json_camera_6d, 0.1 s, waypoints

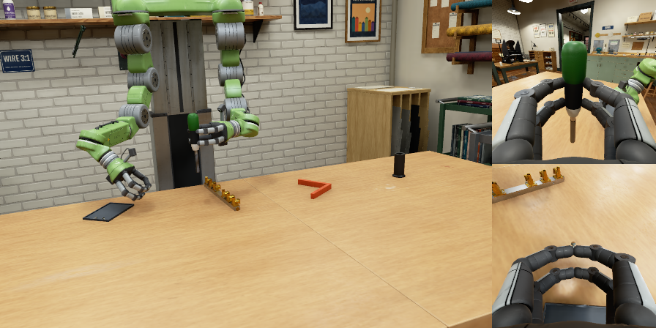R -328 101 1390, 72 69 -7, -21 12 -97, 0, tips 19 -7 130, 18 6 130, -18 6 130, -18 -6 130. L -159 -87 1361, -66 20 -72, -75 -12 65, 21, tips 19 18 145, 18 -19 145, -18 -19 145, -18 18 145. Base. Camera 1242, -5 -97 -25
{"right": {"position": [-0.328, 0.101, 1.390], "rotation": [0.660, -0.715, -0.229, -0.207, 0.120, -0.971], "gripper": 0.000, "thumb": [0.019, -0.007, 0.130], "index": [0.018, 0.006, 0.130], "middle": [-0.018, 0.006, 0.130], "ring": [-0.018, -0.006, 0.130]}, "left": {"position": [-0.159, -0.087, 1.361], "rotation": [-0.049, -0.973, -0.227, -0.748, -0.115, 0.654], "gripper": 0.021, "thumb": [0.019, 0.018, 0.145], "index": [0.018, -0.019, 0.145], "middle": [-0.018, -0.019, 0.145], "ring": [-0.018, 0.018, 0.145]}, "base": [0.000, 0.000, 0.000]}

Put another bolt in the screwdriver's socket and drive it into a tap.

{"right": {"position": [-0.283, 0.089, 1.396], "rotation": [0.461, -0.850, -0.253, -0.264, 0.140, -0.954], "gripper": 0.001, "thumb": [0.019, -0.003, 0.127], "index": [0.018, 0.000, 0.126], "middle": [-0.018, -0.002, 0.126], "ring": [-0.018, 0.002, 0.126]}, "left": {"position": [-0.160, -0.088, 1.361], "rotation": [-0.048, -0.973, -0.225, -0.746, -0.114, 0.656], "gripper": 0.006, "thumb": [0.019, -0.013, 0.128], "index": [0.017, 0.024, 0.119], "middle": [-0.019, 0.024, 0.119], "ring": [-0.019, -0.025, 0.115]}, "base": [0.000, 0.000, 0.000]}
